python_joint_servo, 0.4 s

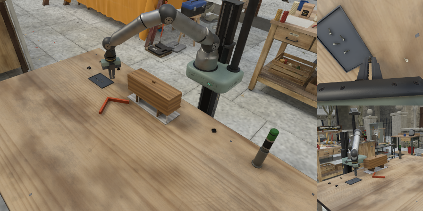R joints 17 52 -27 80 25 54 65, 553 -339 806, -1 -2 -100, -91 41 0, 6. Torso joints 456. Base. Camera 1252 697 1620, -57 -51 -65, -70 71 6
arm.servo_j([0.293, 0.908, -0.463, 1.397, 0.429, 0.935, 1.140])
arm.gripper.move(0.006)
torso.move(0.456)
base.move(0.000, 0.000, 0.000)

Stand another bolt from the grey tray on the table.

arm.servo_j([0.651, 0.848, -0.209, 1.529, 0.705, 1.083, 0.797])
arm.gripper.move(0.007)
